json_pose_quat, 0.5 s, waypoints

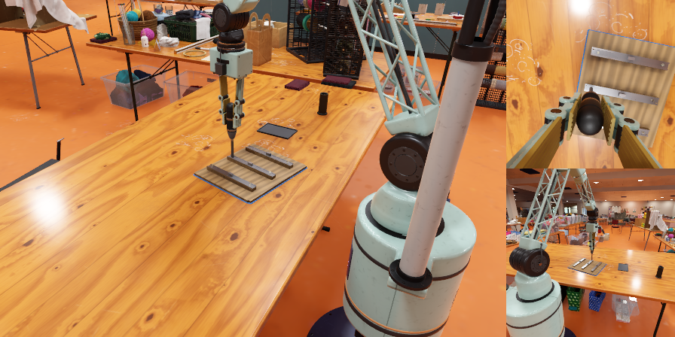R 650 -180 174, 1 0 -100, -98 19 -1, 35. Base. Camera -7 943 728, 39 -77 -50, -89 -46 1
{"arm": {"position": [0.650, -0.180, 0.174], "rotation": [0.004, -0.635, 0.773, -0.003], "gripper": 0.035}, "base": [0.000, 0.000, 0.000]}

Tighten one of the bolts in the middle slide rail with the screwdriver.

{"arm": {"position": [0.649, -0.180, 0.170], "rotation": [0.000, -0.635, 0.773, -0.003], "gripper": 0.000}}
